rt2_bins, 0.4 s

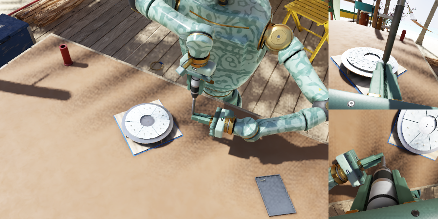R 471 63 267, 0 1 -100, 1 -100 -1, 33. L 470 74 117, 15 -99 -7, -99 -15 0, 2. Base. Camera 1157 340 976, -57 -34 -75, -51 86 0

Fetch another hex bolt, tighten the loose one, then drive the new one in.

0 128 128 121 128 128 128 203 129 128 128 129 129 126 255 128 128 128
